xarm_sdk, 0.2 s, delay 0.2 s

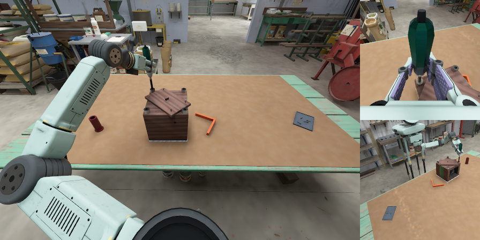R 875 149 321, 82 -31 -49, -35 -94 1, 28. Base. Head 0 43. Camera 240 1 574, 73 0 -68, 0 -100 0
arm.set_servo_cartesian([874.8, 149.3, 321.4, 178.6, -60.8, -19.1])
arm.set_gripper_position(202)
base.move(0.0, 0.0, 0.0)
head.move(0.3, 43.0)

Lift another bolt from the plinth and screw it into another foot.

arm.set_servo_cartesian([880.2, 110.5, 355.6, 179.5, -61.1, -19.9])
arm.set_gripper_position(0)
base.move(0.2, -0.2, 0.0)
